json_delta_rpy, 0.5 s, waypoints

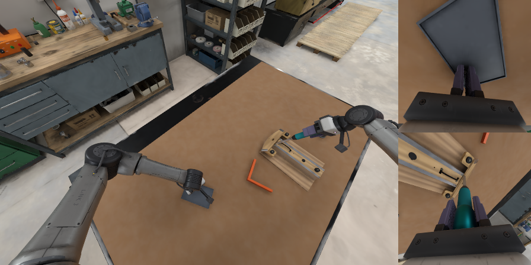R 537 -513 224, 15 39 -91, -3 92 39, 34. L 332 24 19, 0 0 -100, -59 81 0, 8. Base. Head 0 60. Camera 227 0 763, 50 0 -87, 0 -100 0

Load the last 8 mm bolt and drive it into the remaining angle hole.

{"right": {"position": {"x": 0.3, "y": -0.3, "z": 1.0}, "rotation": {"roll": 0.1, "pitch": 0.0, "yaw": 0.0}, "grip": 0.00}, "left": {"position": {"x": 0.3, "y": -0.9, "z": -0.4}, "grip": 0.02}}
